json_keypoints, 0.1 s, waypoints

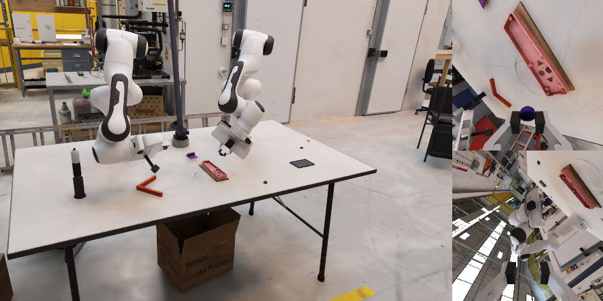R 505 -262 214, 0 100 0, -75 0 -66, 28. L 464 36 126, -21 -53 -82, 57 62 -54, 18. Camera 1811 -701 746, -81 45 -37, 47 88 5
{"right": {"points": [504.3, -381.6, 213.9, 522.6, -261.7, 230.0, 486.5, -261.6, 198.3]}, "left": {"points": [489.3, 99.3, 224.7, 474.4, 47.8, 115.7, 452.8, 24.2, 136.4]}}

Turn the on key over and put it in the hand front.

{"right": {"points": [504.6, -388.7, 214.6, 521.9, -268.8, 232.0, 487.8, -268.6, 198.2]}, "left": {"points": [480.6, 74.1, 218.2, 464.5, 37.3, 104.7, 448.3, 27.5, 112.0]}}
